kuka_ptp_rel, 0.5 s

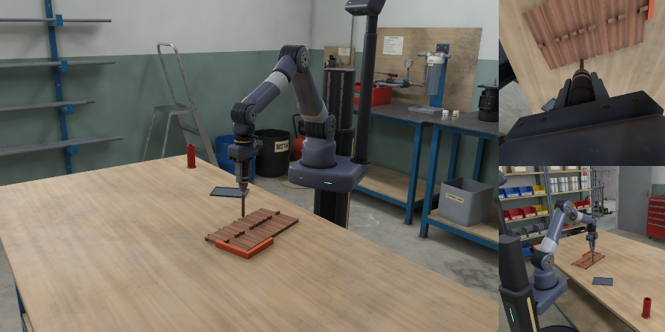R joints 9 43 70 -1 67 -90, 578 -86 164, 0 -1 -100, 99 -16 0, 36. Torso joints 466. Base. Camera 1839 624 660, -84 -46 -30, -48 88 0

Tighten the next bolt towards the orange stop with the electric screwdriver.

PTP_REL {A1 0.04, A2 0.39, A3 0.12, A4 0.00, A5 -0.50, A6 -0.03}
GRIP(0.7)
